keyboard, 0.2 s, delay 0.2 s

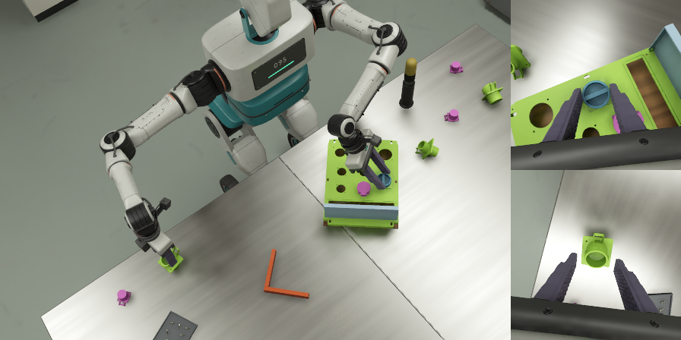R -489 1577 697, -2 100 1, 74 2 -68, 62. L 174 1599 920, 46 86 -19, -36 -1 -93, 46. Base. Camera 1663, -12 85 52, 99 14 0

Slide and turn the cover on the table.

L> d1 w21 q7 x11
